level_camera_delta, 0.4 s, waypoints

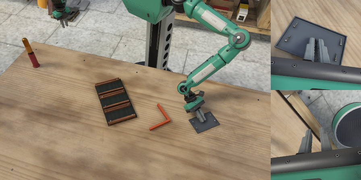R -495 962 1389, 0 100 0, 68 0 74, 18. L 384 1104 698, 50 57 -65, -79 0 -61, 8. Base. Camera 1122, 0 77 64, 100 0 0

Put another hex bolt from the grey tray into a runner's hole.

R500500500500500499500 L500501500501500501497 B500500499
